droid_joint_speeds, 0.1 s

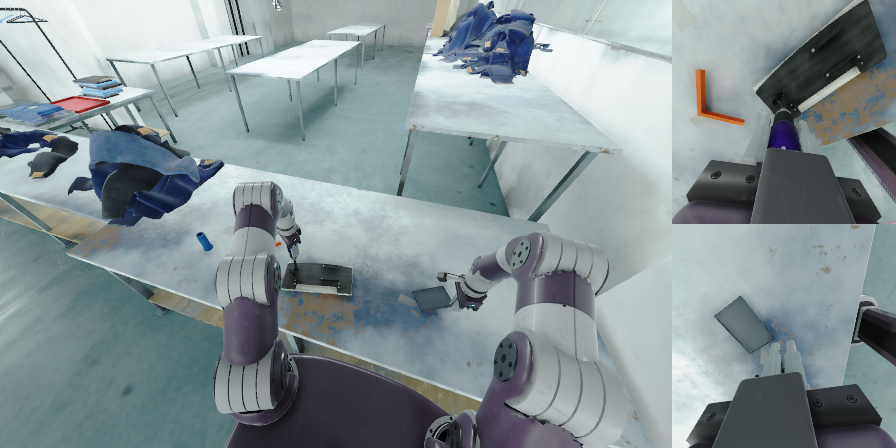R joints 10 35 29 88 1 28 73, 464 -258 178, 0 0 -100, -99 -11 0, 9. L joints 22 49 14 79 2 38 -60, 503 366 190, 1 -1 -100, -58 -81 0, 37. Torso joints 795. Base. Camera 21 26 913, 67 22 -71, 31 -95 0

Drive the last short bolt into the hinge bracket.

[0.00, 0.00, 0.00, 0.00, 0.00, 0.00, 0.00, 0.90, 0.00, 0.03, 0.00, -0.02, 0.00, -0.01, 0.00, 1.00, 0.000, 0.000, 0.000, 0.00]
